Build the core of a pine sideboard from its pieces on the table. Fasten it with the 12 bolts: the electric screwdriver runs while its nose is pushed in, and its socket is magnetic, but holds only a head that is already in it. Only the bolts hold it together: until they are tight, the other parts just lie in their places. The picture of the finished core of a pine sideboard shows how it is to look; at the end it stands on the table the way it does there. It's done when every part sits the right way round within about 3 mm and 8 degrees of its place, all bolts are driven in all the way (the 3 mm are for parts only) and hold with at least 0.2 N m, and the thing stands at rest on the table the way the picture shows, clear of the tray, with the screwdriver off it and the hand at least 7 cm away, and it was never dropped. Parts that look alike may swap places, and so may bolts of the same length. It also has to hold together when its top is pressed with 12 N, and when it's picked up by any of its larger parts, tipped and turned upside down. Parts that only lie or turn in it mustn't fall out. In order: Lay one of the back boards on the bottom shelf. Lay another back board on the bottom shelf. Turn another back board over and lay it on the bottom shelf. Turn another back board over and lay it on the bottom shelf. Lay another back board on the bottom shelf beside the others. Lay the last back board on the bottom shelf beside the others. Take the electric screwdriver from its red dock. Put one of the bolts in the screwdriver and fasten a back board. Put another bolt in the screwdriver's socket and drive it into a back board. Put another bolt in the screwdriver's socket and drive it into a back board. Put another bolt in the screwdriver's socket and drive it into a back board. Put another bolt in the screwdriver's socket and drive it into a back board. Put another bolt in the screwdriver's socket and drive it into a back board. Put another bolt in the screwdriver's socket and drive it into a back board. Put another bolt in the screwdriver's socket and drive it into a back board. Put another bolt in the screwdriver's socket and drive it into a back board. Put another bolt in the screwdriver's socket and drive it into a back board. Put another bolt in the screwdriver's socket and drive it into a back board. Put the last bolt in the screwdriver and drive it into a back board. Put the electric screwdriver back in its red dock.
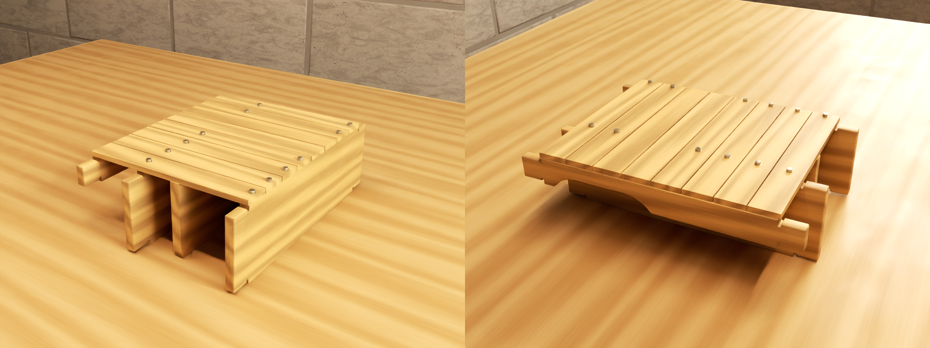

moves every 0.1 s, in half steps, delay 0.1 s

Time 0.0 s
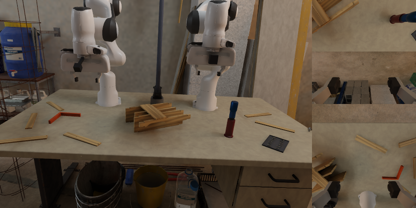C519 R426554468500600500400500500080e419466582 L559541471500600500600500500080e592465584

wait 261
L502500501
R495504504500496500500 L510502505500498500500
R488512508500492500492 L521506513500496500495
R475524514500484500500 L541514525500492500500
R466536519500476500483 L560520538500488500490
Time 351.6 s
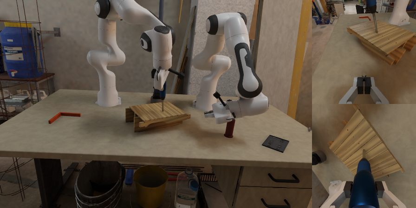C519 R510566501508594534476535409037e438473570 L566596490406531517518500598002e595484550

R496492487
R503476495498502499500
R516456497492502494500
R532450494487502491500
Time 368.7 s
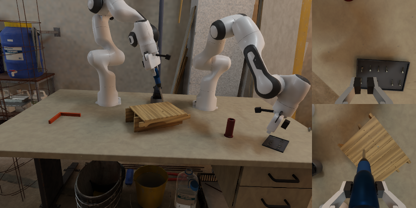C519 R498556537530595494474502403037e410465623 L651611475485598512565500576010e600489544

R436510557502500506500 L579542486478518477500
R450512542502500506500 L559540488482512482500
R470516526 L534534494488508487500
R487514512 L516522497493504492500
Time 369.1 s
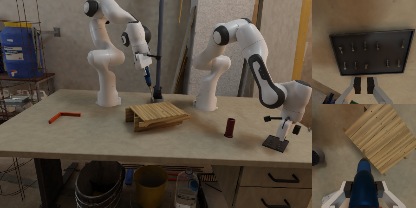C519 R487559546527596494474502403037e401470634 L664619473498600501572501569010e603495539

hold
L502502499498500499500
R500498500
hold
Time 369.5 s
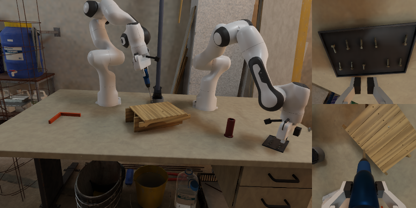C519 R487560547527596495474502403037e401470634 L664620473499600500573501568010e603495539

hold
hold
hold
hold
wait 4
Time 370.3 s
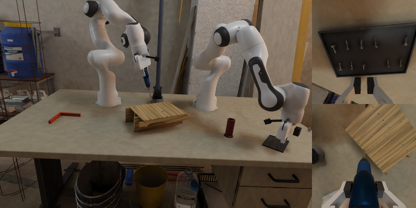C519 R487560547527596495474502403037e401470634 L664621473499600500573501568010e603495539

hold
hold
hold
hold
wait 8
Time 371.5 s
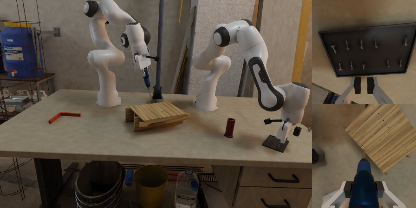C519 R487560547527596495474502403037e401470634 L664621473499600500573501568010e603495539

hold
hold
hold
hold
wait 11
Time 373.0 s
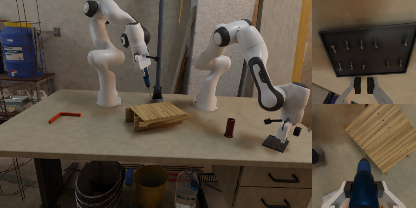C519 R487560547527596495474502403037e401470634 L664621473499600500573501568010e603495539

hold
hold
hold
hold
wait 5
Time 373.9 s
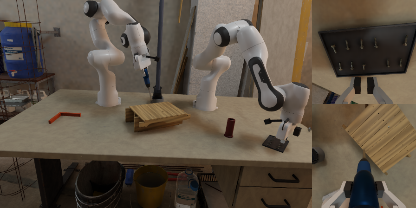C519 R487560547527596495474502403037e401470634 L664621473499600500573501568010e603495539

hold
hold
hold
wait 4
R500500500 L498502501
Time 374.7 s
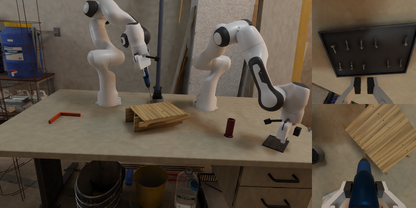C519 R487560547527596495474502403037e401470634 L664621473499600500573501568010e603495539

R500504500 L498508499
R500508500 L499514498
R500510500 L502518499
R502508499 L500520500
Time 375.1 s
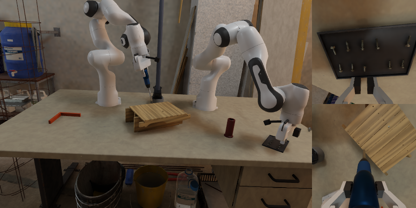C519 R487561547527596495474502403037e402469633 L664623473499600500573501569010e604497538

R502506499 L500516500
R500504500 L500510500
R496502501 L502508499
R496502499 L500508500
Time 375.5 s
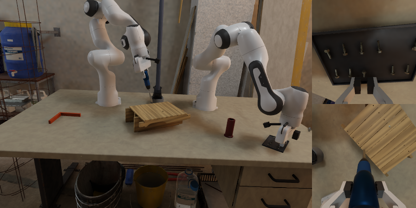C519 R487562547527596495474502403037e402469632 L664626473499600500573501569010e604498537

R496502499 L500506500
R498500501501500502500 L500504500
R506496500500500508500
R518494497503500516500 L500502500
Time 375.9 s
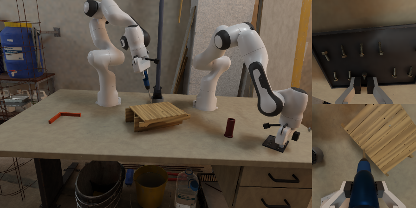C519 R487563547527596495474502403037e403469632 L664627473499600500573501568010e605499536

R527494494505500522500
R535494491506500525500
R538496493506498525500
R536498493505498524500 L500500500500500500490
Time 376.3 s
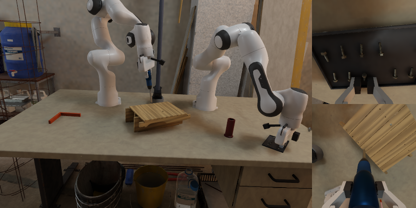C519 R493562545511599498474501403037e413465625 L664627473499600500573501568010e605499536

R526500496503500518500
R516502497501500510500
R508500498501500504500
hold
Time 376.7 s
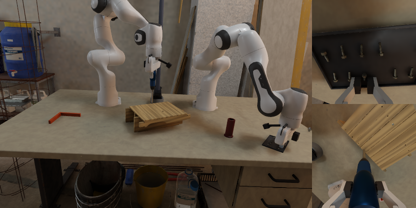C519 R498562545500600500474500403037e418464619 L664627473499600500573501568010e605499536

R500498500
hold
hold
hold
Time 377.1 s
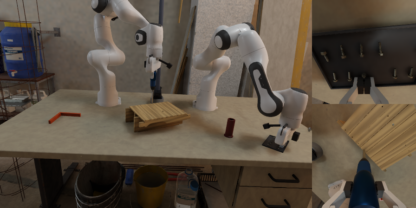C519 R498562544499600500474500403037e418464619 L664627473499600500573501568001e605499536

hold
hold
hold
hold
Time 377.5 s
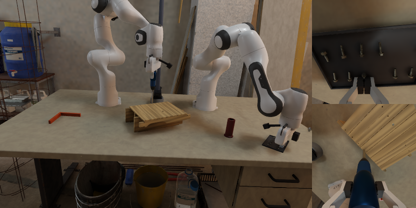C519 R498562544499600500474500403037e418464619 L664627473499600500573501568002e605499536

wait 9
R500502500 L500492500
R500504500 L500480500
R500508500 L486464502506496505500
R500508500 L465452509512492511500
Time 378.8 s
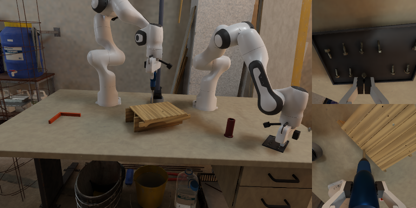C519 R498563544500600501474500403037e418464619 L663623473498600501572501569002e604497538

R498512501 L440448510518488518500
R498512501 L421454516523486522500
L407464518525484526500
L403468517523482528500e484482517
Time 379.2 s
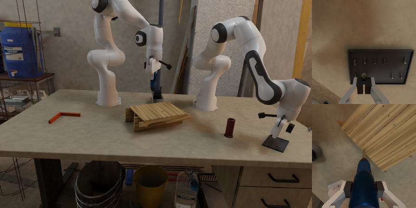C519 R498564544499600501474501403037e419464618 L648613476483598514564500577002e600490543

L403470517524482530500
R499510502 L401470518522482531500
L401472520520482532500
L400474520520484532500
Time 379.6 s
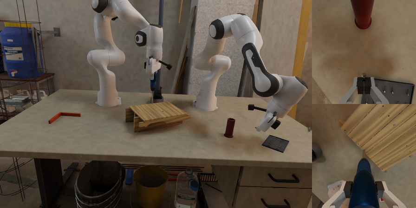C519 R498564544500600500474500403037e419464619 L627607480460589524553501585002e598486547

R500510500 L401476520520484532500
L400476516519482534500
L400476516517482535500
L400476516515482535500
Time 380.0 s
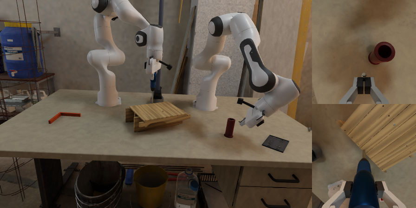C519 R499564544499600501474500403037e419464618 L606602484438573529542500591002e598484549

L402476515512482534500
L402478513512482534500
L400478514513482536500e490498503
R498508501 L402478513511482536500
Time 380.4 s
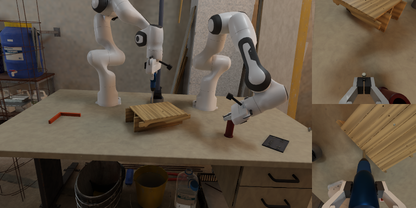C519 R499564544499600501474500403037e419464618 L585597487419553525530500596002e597482551

L408484513508482533500
L420490512507484529500
L440500510505488522500
L466508506503492516500
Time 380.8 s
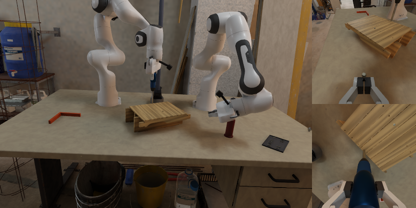C519 R498564544499600501474501403037e419464618 L568595489408535518519500598002e596482551

R498510501 L484510503
hold
hold
hold
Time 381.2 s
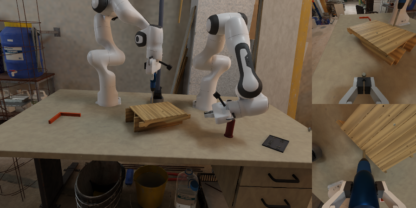C519 R498564544500600501474501403037e419464618 L566596489406531517517500598002e596484549

hold
hold
hold
hold
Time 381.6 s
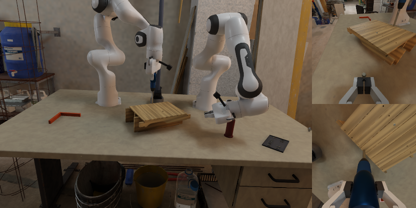C519 R498564544500600501474501403037e419464618 L566596489406531517517500598002e596484549

hold
R501510502
hold
hold
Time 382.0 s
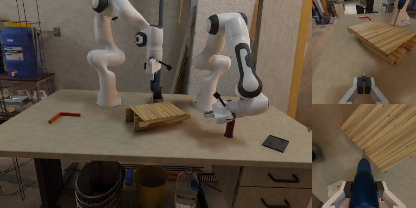C519 R499564544499600500474500403037e419464618 L566596489406531517517500598002e596484549

hold
hold
R498510501
hold
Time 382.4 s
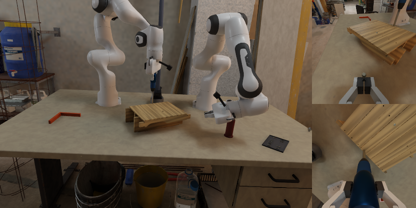C519 R499565544499600501474500403037e419464618 L566596489406531517517500598002e596484549

hold
hold
hold
hold
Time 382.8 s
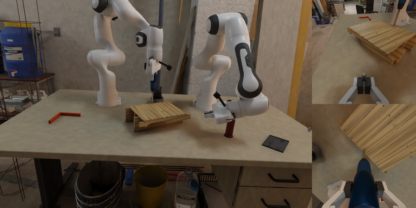C519 R499565544499600501474500403037e419464618 L566596489406531517517500598002e596484549

hold
hold
hold
hold
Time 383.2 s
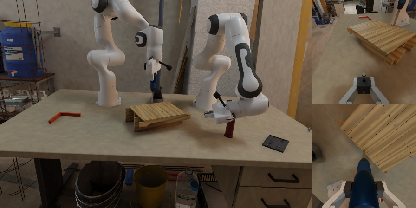C519 R499565544499600501475500403037e419464618 L566596489406531517517500598002e596484549

hold
hold
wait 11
R499506498
R497500490506500498500
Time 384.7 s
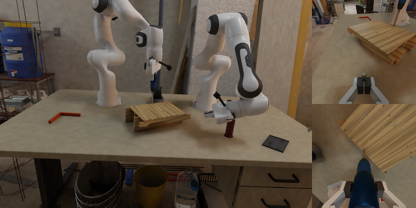C519 R499565544499600501474500403037e419464618 L566596489406531517517500598002e596484549

R492496481513500496500
R488502466523500493500
R487508456531500491500
R487512450535502491500
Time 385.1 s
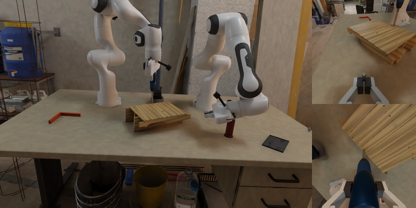C519 R497564539503599515475515404037e422463609 L566596489406531516517500598002e596484549

R488514454533502492500
R488512462525502492500
R492506473517502495500
R496490487
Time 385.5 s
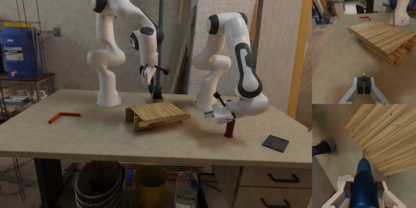C519 R494566530510592537476539411037e426464596 L566596489406531517517500598002e596484549

R503472491
R523454485493500496500
R543454470487502491500
R569462454482502489500
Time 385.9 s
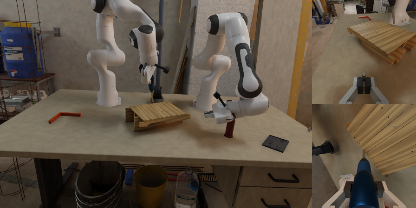C519 R497560527512593536477537410037e426463597 L566596489406531517517500598002e596484549

R585474443479504487500
R592482438479504486500
R593482436478504482500 L500500500
R594484438476504484500
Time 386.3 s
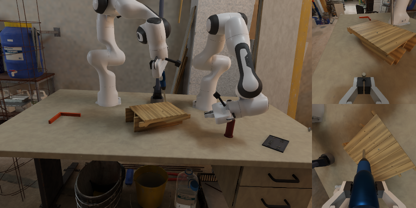C519 R515555515521595521477526406037e432465588 L566596489406531517517500598002e596484549

R591482437476506484500
R593482436476504484500
R589484435478504484500
R584488445481504485500
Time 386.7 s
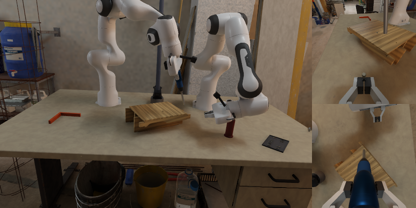C519 R535551501532595505477513404037e439470578 L566596489406531517517500598002e596484549

R568494454481504487500
R543506470486502490500
R521512485491502492500
R506508494
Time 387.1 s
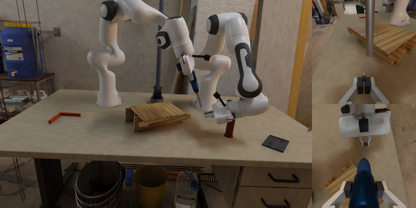C519 R548551493539592494475504403037e444474573 L566596489406531517517500598002e596484549

hold
hold
hold
R499498498
hold
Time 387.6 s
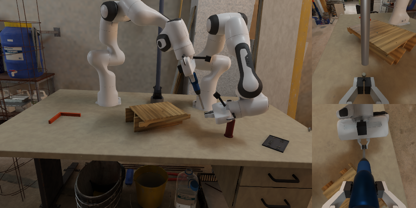C519 R548552493540591493475503403037e444474573 L566596489406531517517500598002e596484549

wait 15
R500500500
R500508500
R501516498
R503518497
